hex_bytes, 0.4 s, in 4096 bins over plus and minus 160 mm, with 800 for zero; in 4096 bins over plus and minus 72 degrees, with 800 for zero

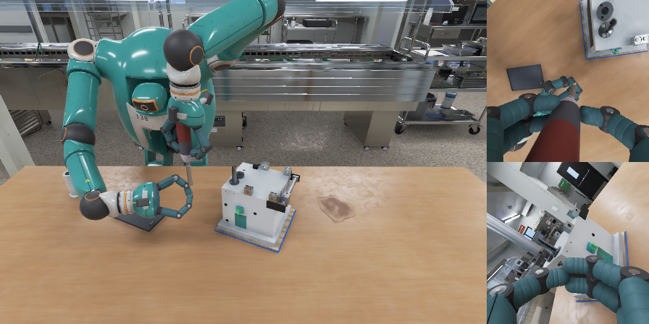R -130 455 551, 98 4 22, 10 79 -61, 0, tips 0 -6 128, 12 4 130, -12 4 130. L -130 324 549, -9 99 11, 80 14 -58, 21, tips 0 19 129, 12 -17 130, -12 -21 129. Base. Camera 607, 0 54 84, 100 0 0

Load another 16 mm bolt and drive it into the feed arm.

8077FD7FE7FE7FC806FFF8008008008008008008008008007FA8088438047F6791F39800800800800800800800800800800800800
